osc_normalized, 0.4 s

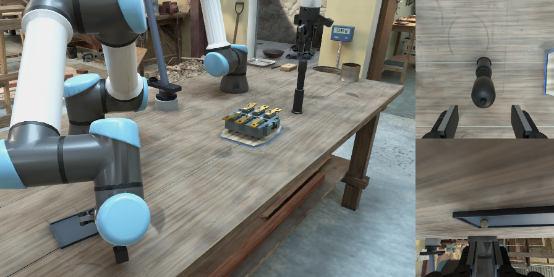R 500 -644 51, -77 37 -52, -43 -90 0, 16. L 463 331 278, 0 0 -100, 0 -100 0, 56. Camera 1072 -979 520, -59 69 -42, 76 65 1

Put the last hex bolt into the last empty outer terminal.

[-0.078, 0.036, -0.136, -0.009, -0.005, -0.080, 0.63, -0.001, 0.002, 0.000, 0.000, 0.000, 0.000, -0.32]
